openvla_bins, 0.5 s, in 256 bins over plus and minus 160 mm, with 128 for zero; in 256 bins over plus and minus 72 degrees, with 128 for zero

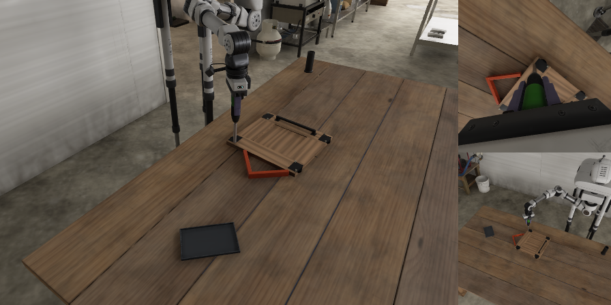R 22 -149 1059, -1 80 60, -20 -59 78, 32. Base. Camera 672, 0 -80 -60

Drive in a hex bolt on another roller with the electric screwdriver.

139 129 120 134 122 136 0 128 128 128
